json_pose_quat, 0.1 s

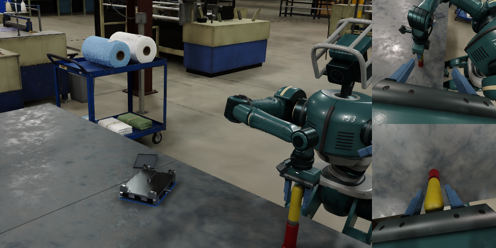R 414 56 178, 0 0 -100, 2 -100 0, 52. L 341 216 390, 1 -78 -63, -100 -2 0, 90. Base. Camera 1440 553 816, -68 -65 -34, -70 71 3
{"right": {"position": [0.414, 0.056, 0.178], "rotation": [0.000, -1.000, -0.010, 0.000], "gripper": 0.052}, "left": {"position": [0.341, 0.216, 0.390], "rotation": [0.302, 0.643, -0.633, 0.307], "gripper": 0.090}, "base": [0.000, 0.000, 0.000]}

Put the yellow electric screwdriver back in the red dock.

{"right": {"position": [0.414, 0.056, 0.195], "rotation": [0.000, -1.000, -0.010, -0.001], "gripper": 0.056}, "left": {"rotation": [0.301, 0.645, -0.632, 0.306]}}
